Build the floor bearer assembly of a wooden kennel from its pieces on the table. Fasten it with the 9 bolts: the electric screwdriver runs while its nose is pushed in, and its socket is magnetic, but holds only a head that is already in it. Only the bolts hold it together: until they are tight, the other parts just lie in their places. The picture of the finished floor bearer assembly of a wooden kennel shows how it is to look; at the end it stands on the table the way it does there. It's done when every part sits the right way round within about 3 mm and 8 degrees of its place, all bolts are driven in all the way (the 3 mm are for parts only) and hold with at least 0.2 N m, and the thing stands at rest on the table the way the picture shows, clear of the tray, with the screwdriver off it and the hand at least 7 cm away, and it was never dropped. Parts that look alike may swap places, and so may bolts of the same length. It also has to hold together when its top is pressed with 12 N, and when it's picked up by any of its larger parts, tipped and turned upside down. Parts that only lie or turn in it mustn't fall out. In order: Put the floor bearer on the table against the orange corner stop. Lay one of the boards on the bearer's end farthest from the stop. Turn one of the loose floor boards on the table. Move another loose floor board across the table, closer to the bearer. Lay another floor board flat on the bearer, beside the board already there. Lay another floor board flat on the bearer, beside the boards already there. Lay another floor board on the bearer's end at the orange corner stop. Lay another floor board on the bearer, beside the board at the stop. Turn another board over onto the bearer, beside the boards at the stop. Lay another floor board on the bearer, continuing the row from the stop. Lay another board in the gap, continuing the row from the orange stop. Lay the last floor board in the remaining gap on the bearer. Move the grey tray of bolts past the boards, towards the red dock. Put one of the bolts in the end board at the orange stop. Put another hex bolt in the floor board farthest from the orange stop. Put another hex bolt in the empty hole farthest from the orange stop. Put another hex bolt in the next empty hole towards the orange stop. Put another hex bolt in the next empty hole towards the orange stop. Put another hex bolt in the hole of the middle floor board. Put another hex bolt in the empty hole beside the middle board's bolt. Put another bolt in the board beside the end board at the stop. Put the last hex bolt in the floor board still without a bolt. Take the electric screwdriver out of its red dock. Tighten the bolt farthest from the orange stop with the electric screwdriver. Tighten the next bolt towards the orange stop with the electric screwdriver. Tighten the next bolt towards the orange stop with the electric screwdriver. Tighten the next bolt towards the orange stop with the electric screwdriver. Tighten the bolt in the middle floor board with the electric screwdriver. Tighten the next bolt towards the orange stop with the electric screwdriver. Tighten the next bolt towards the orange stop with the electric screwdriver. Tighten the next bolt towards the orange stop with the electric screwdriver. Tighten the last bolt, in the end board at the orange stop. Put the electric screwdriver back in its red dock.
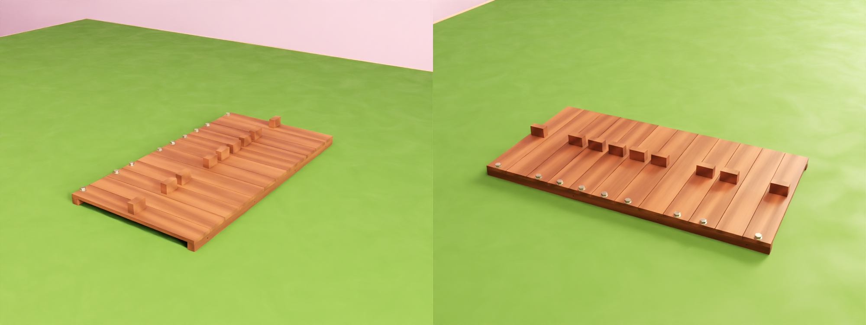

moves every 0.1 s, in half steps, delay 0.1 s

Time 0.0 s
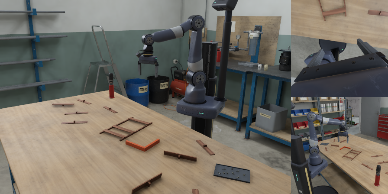C517 R504595664500600500413500549110e582512687

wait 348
R495508492500506500500
R486524477500514500460
R475540460500524500460
R464550446500536500460
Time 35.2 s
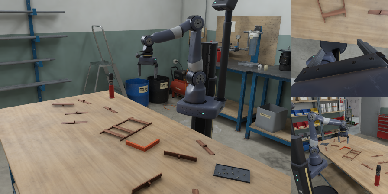C517 R502599661500600500417500555101e576513685

R460556440500546500460
R460556438500552500460
R460558434498556500460
R457562431498558502500
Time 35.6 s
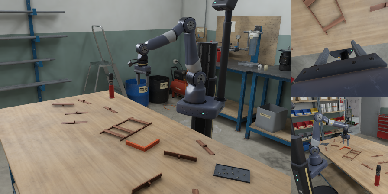C517 R494611647501600501442500581065e561517676

R455562431500560502500
R455560431500562500500
R455562431498562500500
R455564431498562502500
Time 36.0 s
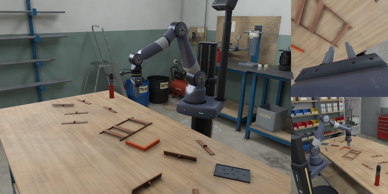C517 R484625632501600501484499599039e546526665

R455564431498562502500
R457564431498560502500
R460562432500554502500
R460562432500552500500
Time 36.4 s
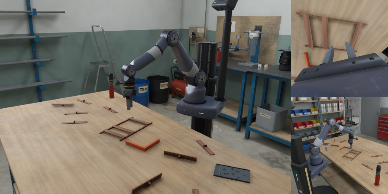C517 R474640616500600501529499596039e534539654

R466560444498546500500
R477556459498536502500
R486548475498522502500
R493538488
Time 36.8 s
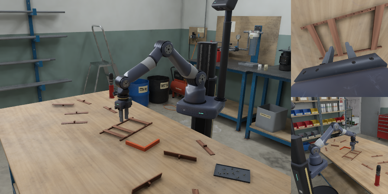C517 R468653605501600501557499582039e527552646

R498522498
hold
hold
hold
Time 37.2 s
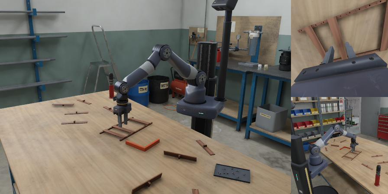C517 R467657604500600500559500581039e526554645

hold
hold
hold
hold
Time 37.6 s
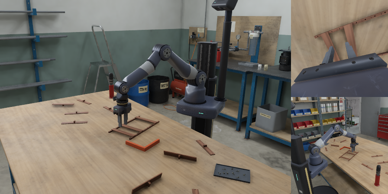C517 R467657604500600500559500581039e526554645

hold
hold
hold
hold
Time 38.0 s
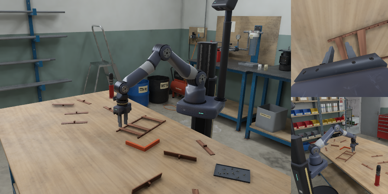C517 R467657604500600500558500581039e526554645

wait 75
R504492502
R512478505
R529474510
R549480519
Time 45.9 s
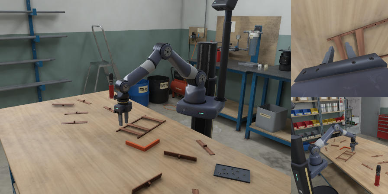C517 R470654605500600500558500581039e528550647

R564490524500498500500
R572496527500496500500
R570502528
R558508524500498500500
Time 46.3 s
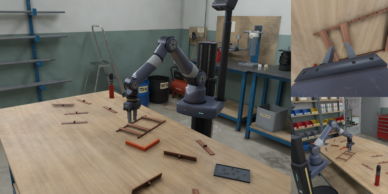C517 R484653611500600500557500582039e536540650

R539514517
R519516509
R506514502
hold
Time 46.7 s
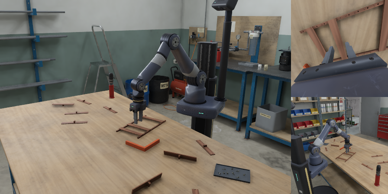C517 R490657613500600500556500583039e537539650

R500500502
hold
hold
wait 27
R500508500
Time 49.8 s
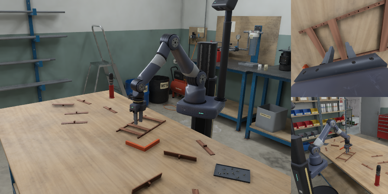C517 R489657613500600500557500583039e537539650

R500520498
R500524498
R502520500
R502516502
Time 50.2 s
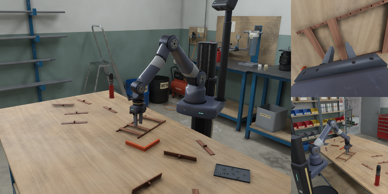C517 R489661612500600500557500582039e535541648

R502512502
R502510500
R502510500
R500506500
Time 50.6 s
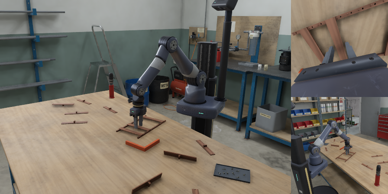C517 R490664612500600500557500583039e535543647

R500502502
R500500502
R500500500
R500500500500500500492
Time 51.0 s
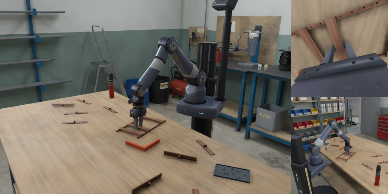C517 R489665612500600500557500582039e534543647

hold
R502498502500500500492
R502498502500500500492
R500498500500500500492
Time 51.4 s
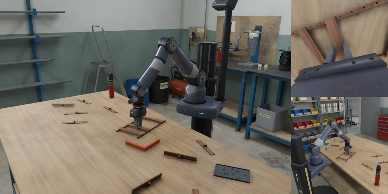C517 R490665612500600500557500583025e534543647

hold
hold
R502498502500500500492
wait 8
R500482500
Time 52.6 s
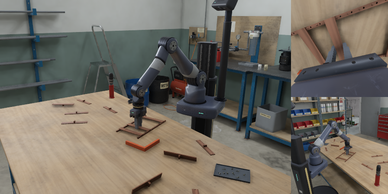C517 R490665612500600500557499583024e534543647

R502462498
R507444486
R510440469500502500500
R514452445500504500500
